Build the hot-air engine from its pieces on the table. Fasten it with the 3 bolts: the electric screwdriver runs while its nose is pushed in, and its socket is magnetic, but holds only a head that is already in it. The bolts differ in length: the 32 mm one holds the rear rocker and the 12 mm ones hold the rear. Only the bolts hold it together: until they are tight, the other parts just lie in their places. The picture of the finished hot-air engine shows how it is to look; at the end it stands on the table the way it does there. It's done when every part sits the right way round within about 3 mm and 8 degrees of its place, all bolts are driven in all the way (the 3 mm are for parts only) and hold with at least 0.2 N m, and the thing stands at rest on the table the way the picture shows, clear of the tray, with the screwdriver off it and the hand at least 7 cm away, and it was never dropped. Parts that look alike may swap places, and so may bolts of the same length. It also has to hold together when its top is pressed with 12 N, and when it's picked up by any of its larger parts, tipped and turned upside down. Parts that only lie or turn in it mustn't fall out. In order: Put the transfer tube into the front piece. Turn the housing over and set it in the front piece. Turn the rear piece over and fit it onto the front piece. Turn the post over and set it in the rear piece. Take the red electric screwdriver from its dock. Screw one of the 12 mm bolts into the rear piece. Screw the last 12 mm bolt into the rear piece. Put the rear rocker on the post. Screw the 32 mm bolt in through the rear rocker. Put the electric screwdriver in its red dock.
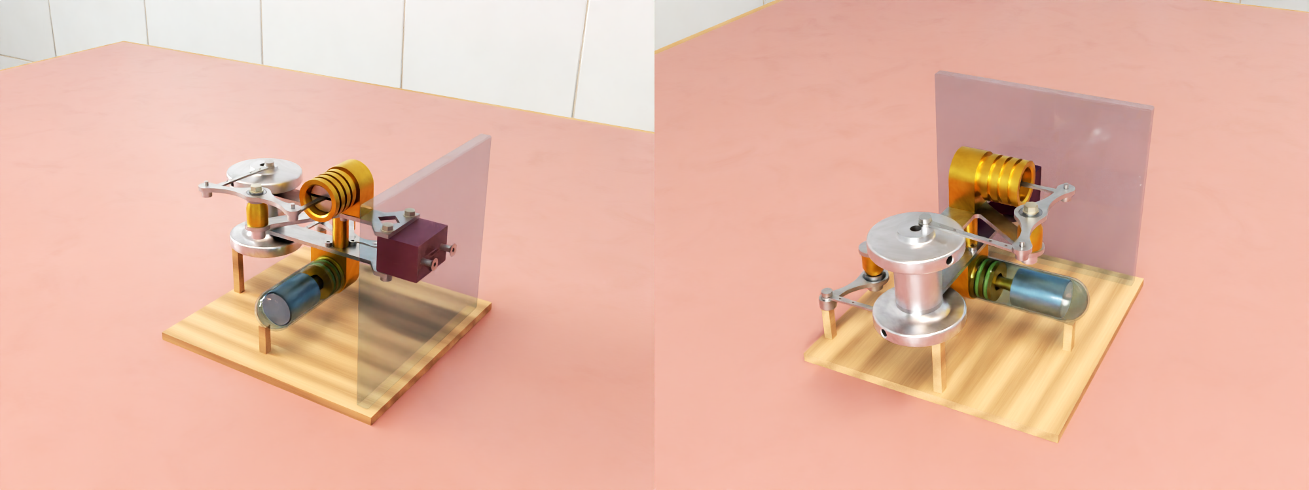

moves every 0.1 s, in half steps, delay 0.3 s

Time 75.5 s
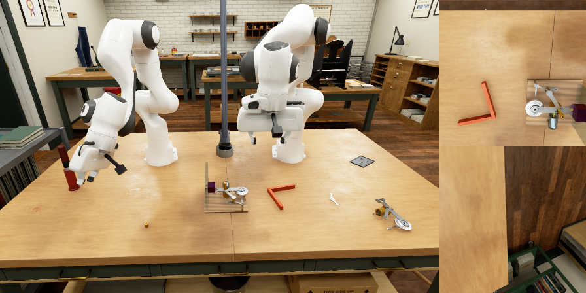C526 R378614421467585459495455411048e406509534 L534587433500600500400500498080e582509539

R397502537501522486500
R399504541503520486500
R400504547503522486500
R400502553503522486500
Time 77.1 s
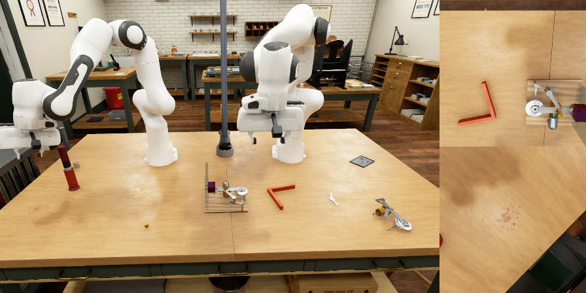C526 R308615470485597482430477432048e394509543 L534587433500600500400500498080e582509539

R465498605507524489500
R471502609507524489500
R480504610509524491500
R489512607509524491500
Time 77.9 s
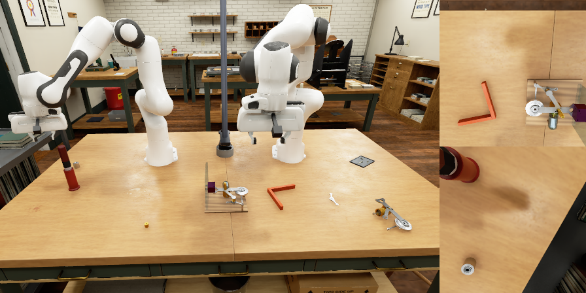C526 R297619517496600495408494460048e394507553 L534587433500600500400500498080e582509539

R519592557506508495500
R520594546504506498500
R522594542502506500500e447522473
R517586539502506500500
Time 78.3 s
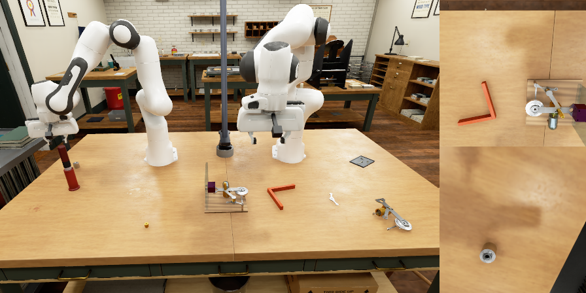C526 R299633530499600498406498467048e389509550 L534587433500600500400500498080e582509539

R515572533502506498500
R512556523 L500500500
R510540519502502500500
R507526511
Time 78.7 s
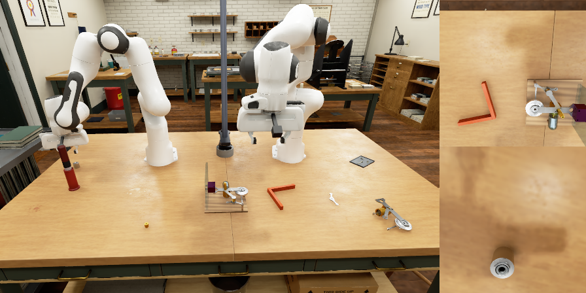C526 R303651537500600499404500471048e378514545 L533587433500600500400500498080e582509539

hold
R500504502
hold
R500500500
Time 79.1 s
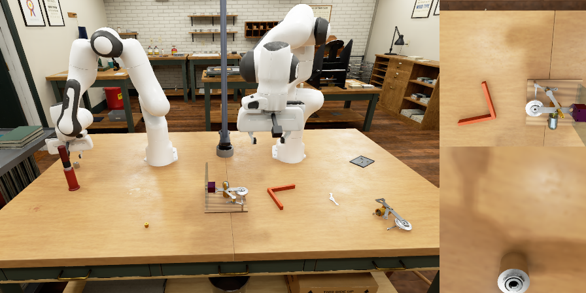C526 R305657540500600500404500472048e374516543 L533587433500600500400500498080e582509539

hold
hold
hold
hold
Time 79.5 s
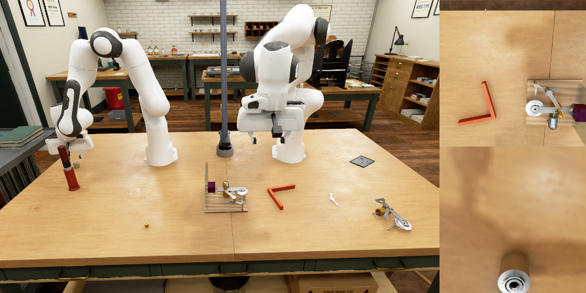C526 R304657540500600500404500472048e374516543 L533587433500600500400500498080e582509539

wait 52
R500502500
R498512500
R498524500
R500530500
R500528500500502500500
R498524500
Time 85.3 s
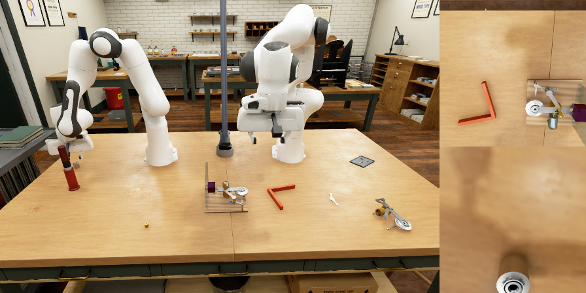C526 R304660540500600500404500472048e372518542 L533587433500600500400500498080e582509539

R498520502
R500516500
R500510500500500500460
R500506500500500500460
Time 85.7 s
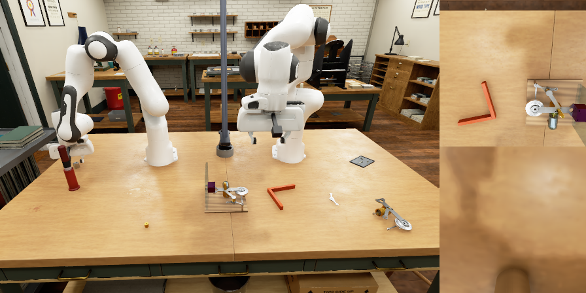C526 R304664540500600500404500473048e367521541 L533587433500600500400500498080e582509539

R500502500500500500460
hold
hold
R500500500500500500464
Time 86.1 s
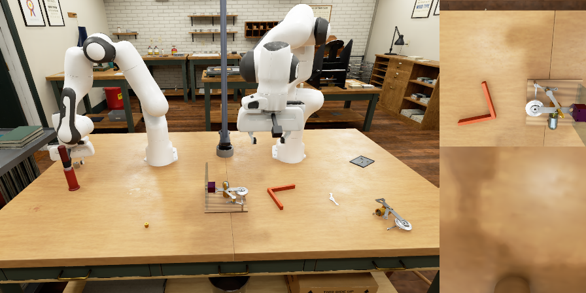C526 R304666540500600500404500473044e366522541 L533587433500600500400500498080e582509539

hold
hold
hold
hold
hold
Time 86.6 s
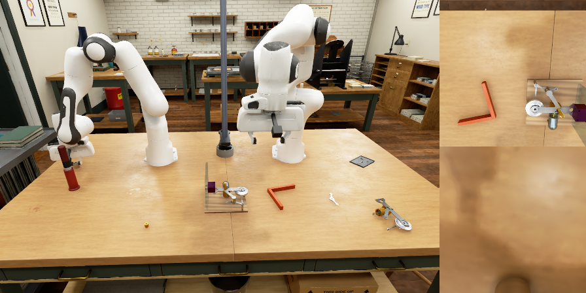C526 R304666540500600500404500473027e366522541 L533587433500600500400500498080e582509539

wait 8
Re496498522
hold
hold
R502500500 L500500500
hold
hold
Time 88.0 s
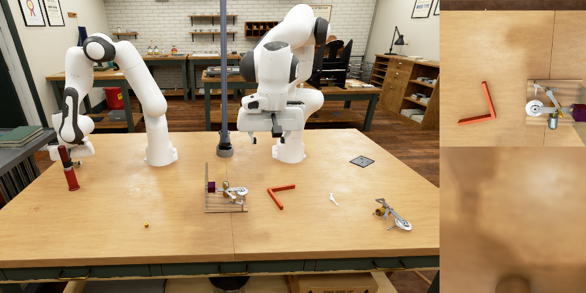C526 R304666540500600500404500473027e365521543 L534587433500600500400500498080e582509539

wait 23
R500498500 L500500500500500500468
R500484498 L494502501501500506500
R498462496 L484506501499500512500
R491438485500502498500 L474510504500500520500
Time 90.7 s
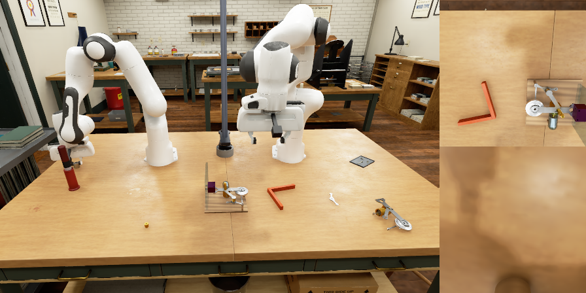C526 R304666540500600500404500473027e366521544 L533587433500600500400500498078e582509539

R484424473500506496500 L464516507500500526500
R474416460501508494500 L459518508499500532500
R470412454501510492500 L457520508499500536500
R471412444501512490500 L455518508499500538500
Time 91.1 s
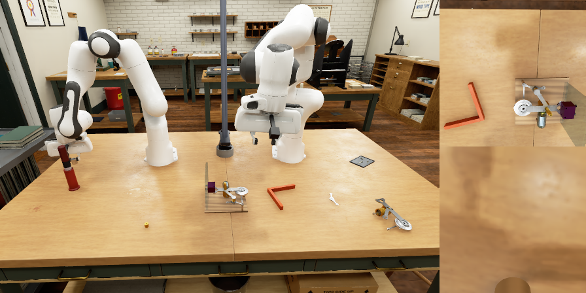C526 R302653537502600500403502476027e374516545 L527590434484599500401484498048e582509540

R474416436501514488500 L455520508499500538500
R479430424503518484500 L452520506497500536500
R486446413504522482500 L452520504499498536500
R494466404506526479500 L450520506499498536500
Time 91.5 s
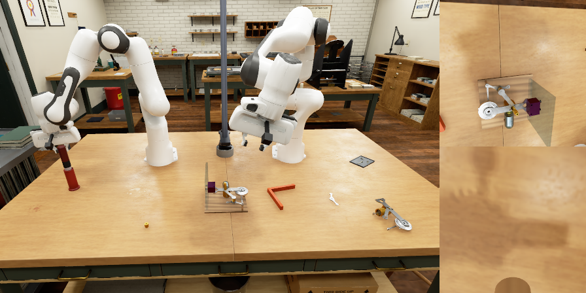C526 R297637526508600500402508483027e382512546 L519593435462592500408462499048e582509540

R501480398508526477500 L450520506499500538500
R511490397508528475500 L452518506499500538500
R519494396508528475500 L456518504499498536500
R525498399508528475500 L456514506499498534500
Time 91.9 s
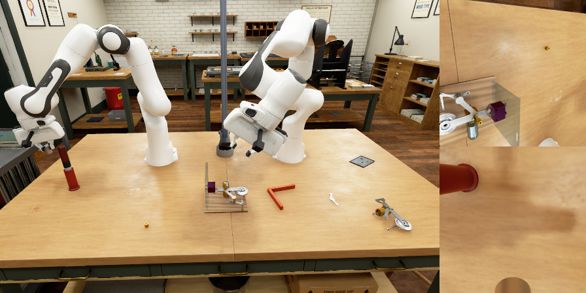C526 R295629507523597502403523502027e379515540 L508597436439579499421439499048e580510537

R531500401510528475500 L460512505499500532500
R540498402512528477500 L464512505498500528500
R546494406514528477500 L472512504500500524500
R550492411514526475500 L480510506502500518500
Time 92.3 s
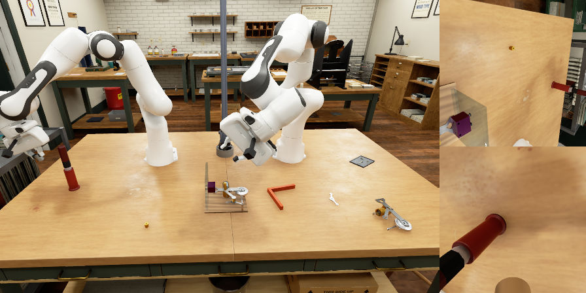C526 R301628484542591502413540527027e373521531 L499600438420560498440420499048e579512533

R557492415516526475500 L486504503501500512500
R563494416516524475500
R565496418518524476500
R571496421520524476500
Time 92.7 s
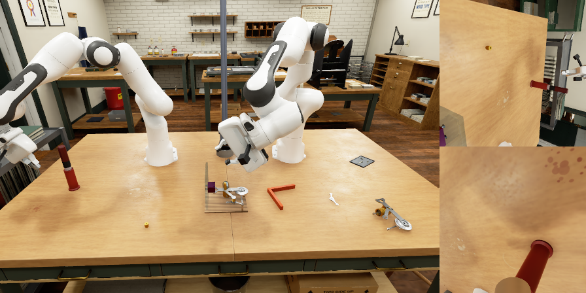C526 R312626465558582503428550548027e370526523 L494602438413550499450413499048e578513530

R576492425520522476500
R578492429520522476500
R582494431522520474500
R587494436522520474500
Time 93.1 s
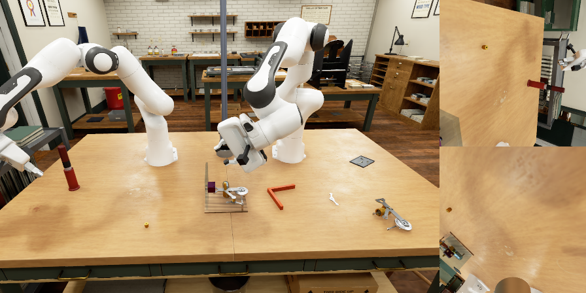C526 R327625449571570503446552566027e369531517 L494602438413550499450413499048e578513530

R587494442524518476500
R588494450524518476500
R592496454526516476500
R593494458526516476500
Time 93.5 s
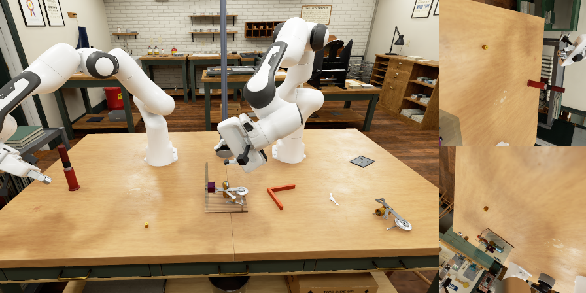C526 R345623436583556503465546581027e370534511 L494602438413550499450413499048e578513530

R597492459526514476500
R597494463528514475500
R597494465528512475500
R600496471528510475500
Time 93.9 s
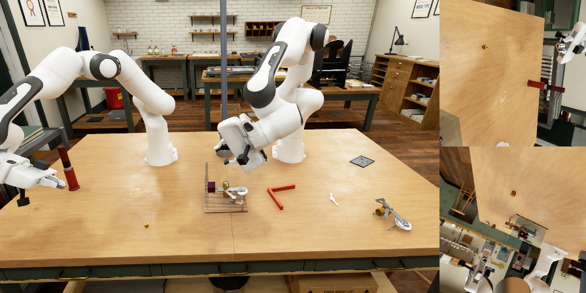C526 R362622428590542504480536591027e373536507 L494602438413550499450413499048e578513530

R600494473528510475500
R603494479530508477500
R603494485530506477500
R603492489530506475500
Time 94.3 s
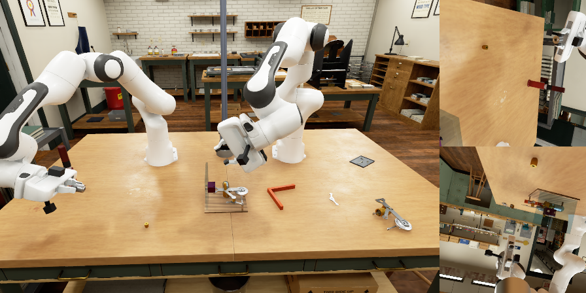C526 R386621421597523503493515599027e377537504 L494602438413550499450413499048e578513530

R602490491530504475500
R602492495530502477500
R602494501530502477500
R603494509530500477500
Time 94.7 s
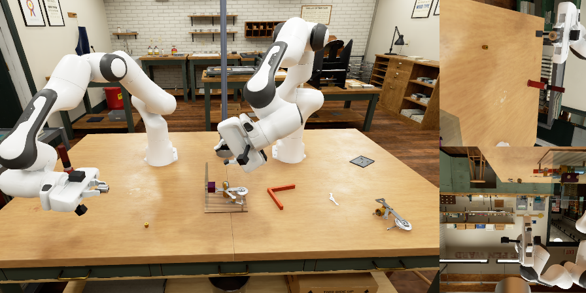C526 R405619419600508504497496600027e381537501 L494602438413550499450413499048e578513530

R604494515530498475500
R602494519530498475500
R602494523530496477500
R601492529530494477500
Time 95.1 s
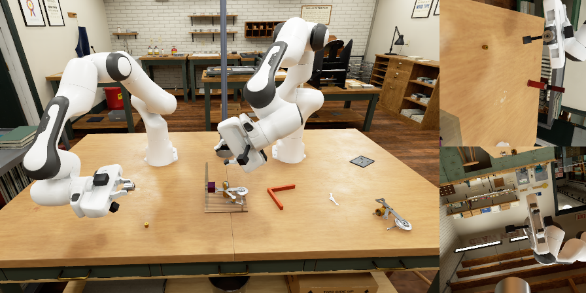C526 R426618420599490504494475597027e385537499 L494602438413550499450413499048e578513530

R599492533530492475500
R596492538530492475500
R594490542530490475500
R592490542528490477500
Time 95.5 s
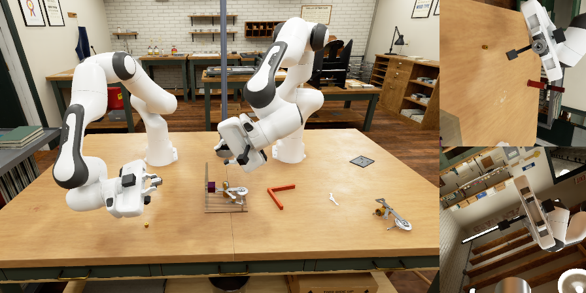C526 R450616426595470503482454587027e390538497 L494602438413550499450413499048e578513530

R586492541526490480500
R573492534523492482500
R565492528517494486500
R554486517509496491500
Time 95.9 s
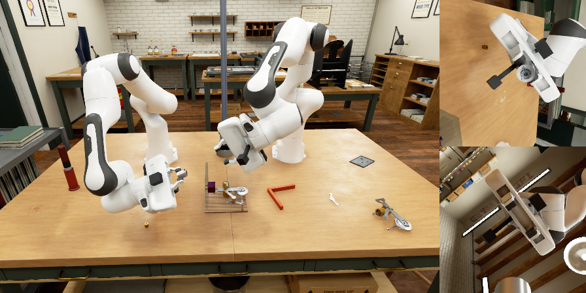C526 R466614434590457503470443576027e394539494 L494602438413550499450413499048e578513530

R549478510
R541476504
R530480501
R516490501
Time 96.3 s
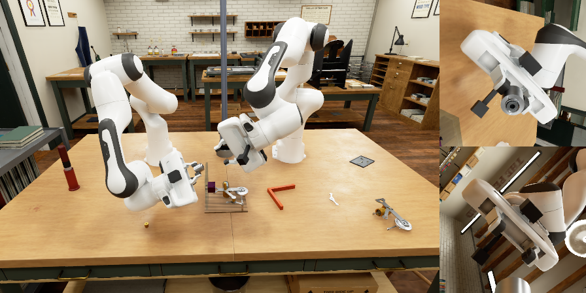C526 R478612438586450502463439570027e397540493 L494602438413550499450413499048e578513530

hold
hold
hold
hold
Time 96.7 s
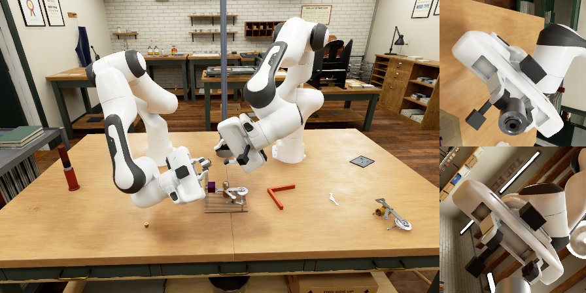C526 R483609438587450502463439570027e399538494 L494602438413550499450413499048e578513530

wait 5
L496502500
L484508499
L474516500
L466520501498500500500
L468518499
L472514498
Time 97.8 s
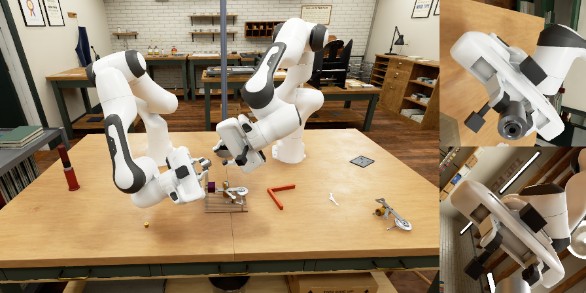C526 R483609438587450502463439570027e399538494 L491604438413550499450413499048e577514528

L480512498500498502500
L482510500
L484510501
L488508501
